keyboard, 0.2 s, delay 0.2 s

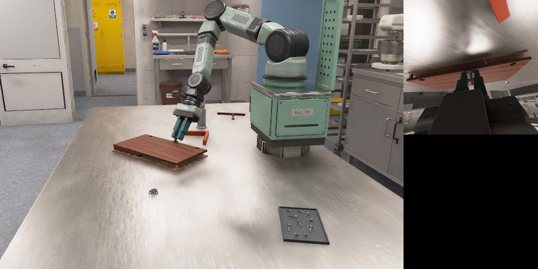R -88 393 1277, -36 80 -47, 79 0 -61, 17. Camera 443, 0 29 96, 100 0 0

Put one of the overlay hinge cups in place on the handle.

> a1 f1 s1 x7
